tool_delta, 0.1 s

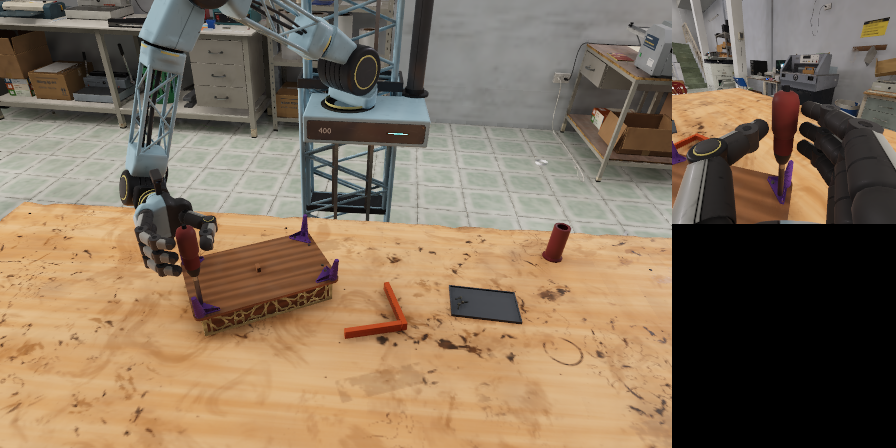R -267 503 661, 59 -1 -81, -81 1 -59, 41, tips 0 -33 175, 30 31 178, 0 31 178, -30 31 178. Camera 702, 1 56 83, 100 -2 0

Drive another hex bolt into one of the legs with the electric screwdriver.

R500500500500500500498t500501500i500499500m500498500r500499500
